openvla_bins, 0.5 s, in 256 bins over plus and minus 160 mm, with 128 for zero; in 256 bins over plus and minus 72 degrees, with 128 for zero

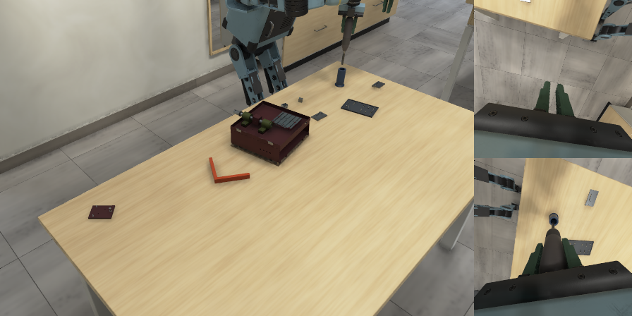R 514 -593 1907, 0 78 62, 96 17 -22, 36. L 771 -763 2121, -1 78 62, -70 -45 55, 13. Base. Camera 1768, 0 -78 -62

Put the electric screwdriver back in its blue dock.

132 126 131 128 128 128 1 128 128 128 128 128 128 30 128 128 128
